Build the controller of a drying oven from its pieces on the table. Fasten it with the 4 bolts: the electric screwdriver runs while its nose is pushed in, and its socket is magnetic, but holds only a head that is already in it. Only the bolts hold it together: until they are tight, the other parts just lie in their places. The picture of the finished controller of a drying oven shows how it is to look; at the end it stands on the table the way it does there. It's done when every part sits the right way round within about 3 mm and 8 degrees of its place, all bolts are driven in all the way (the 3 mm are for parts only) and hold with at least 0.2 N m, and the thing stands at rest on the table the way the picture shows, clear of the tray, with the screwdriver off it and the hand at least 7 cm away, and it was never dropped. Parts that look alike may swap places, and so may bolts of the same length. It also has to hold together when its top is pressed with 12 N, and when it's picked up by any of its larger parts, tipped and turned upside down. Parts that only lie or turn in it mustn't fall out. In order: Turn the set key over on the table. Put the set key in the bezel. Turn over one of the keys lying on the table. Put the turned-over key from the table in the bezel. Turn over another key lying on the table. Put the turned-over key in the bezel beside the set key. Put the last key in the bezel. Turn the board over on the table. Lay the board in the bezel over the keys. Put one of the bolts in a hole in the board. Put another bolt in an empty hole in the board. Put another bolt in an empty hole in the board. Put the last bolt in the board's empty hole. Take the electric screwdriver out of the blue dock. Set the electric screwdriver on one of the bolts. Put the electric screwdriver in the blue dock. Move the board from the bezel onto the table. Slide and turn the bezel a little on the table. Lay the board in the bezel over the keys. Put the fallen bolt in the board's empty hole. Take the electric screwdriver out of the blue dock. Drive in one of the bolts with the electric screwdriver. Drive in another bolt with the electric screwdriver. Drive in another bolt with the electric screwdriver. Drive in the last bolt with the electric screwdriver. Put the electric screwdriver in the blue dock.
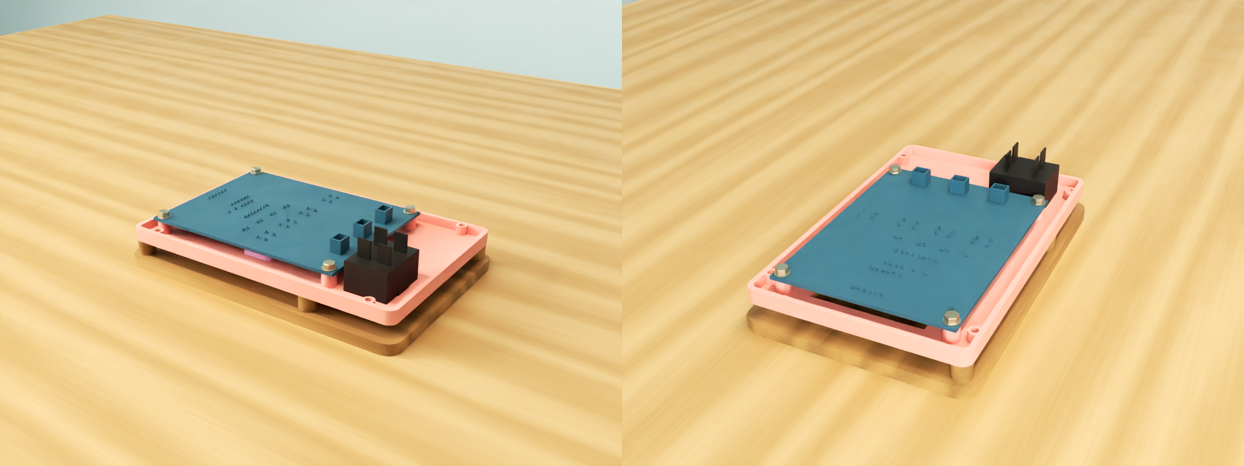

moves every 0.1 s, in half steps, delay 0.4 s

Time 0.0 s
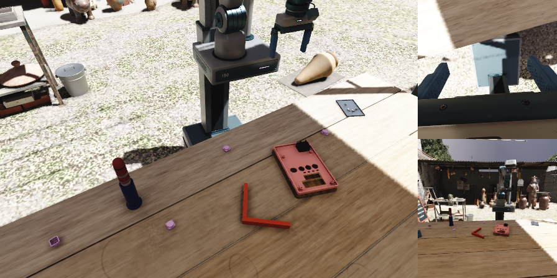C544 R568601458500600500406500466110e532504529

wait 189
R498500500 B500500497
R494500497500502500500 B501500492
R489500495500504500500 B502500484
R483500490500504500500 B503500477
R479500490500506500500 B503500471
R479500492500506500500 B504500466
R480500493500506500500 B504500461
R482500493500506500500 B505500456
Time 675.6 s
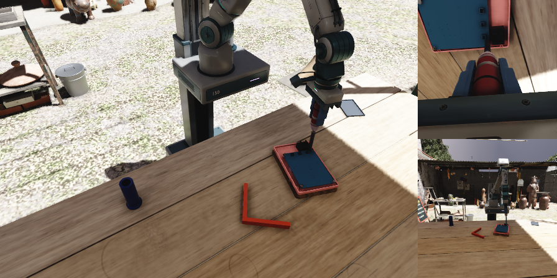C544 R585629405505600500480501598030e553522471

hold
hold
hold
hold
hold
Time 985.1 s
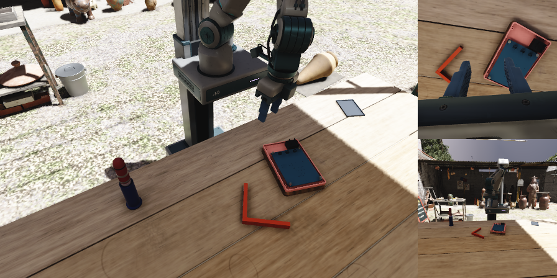C544 R540614391493600507573501568046e548521468

R403498467497510498500
R404496465498510499500
R401498468497510501500
R399500467496510500500
R401500468497512498500
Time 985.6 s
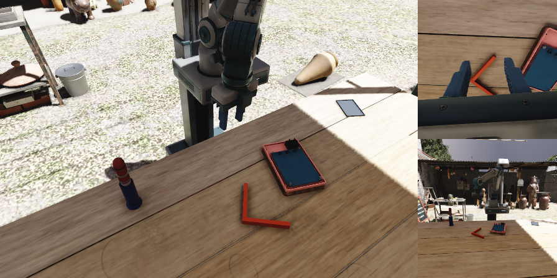C544 R511614382496600505580500560046e537524455

R403498467497510498500
R404498465497510498500
R403500467498510499500
R402502469497512501500
R403502472496510500500
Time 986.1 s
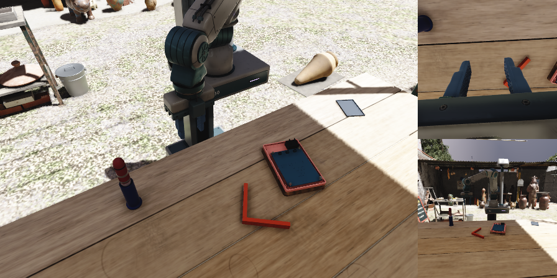C544 R485613373497600503586501551046e525530443

R406504471497510498500
R410508471497510498500
R424512475497508501500
R441512482497506501500
R465510489
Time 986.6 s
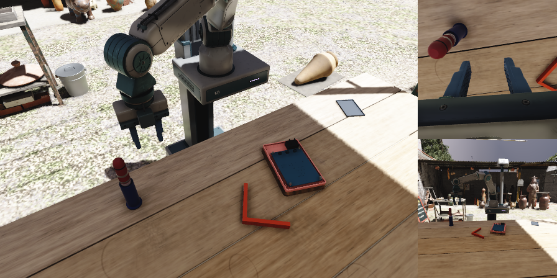C544 R461613365498600501590501544046e512537434

R482510492498502499500
hold
hold
hold
hold
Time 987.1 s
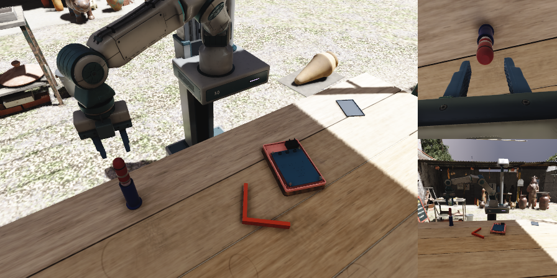C544 R443616359499600500593501538046e497547427

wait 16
R500504500
R500510500
R500524500
R500536500
R502550501
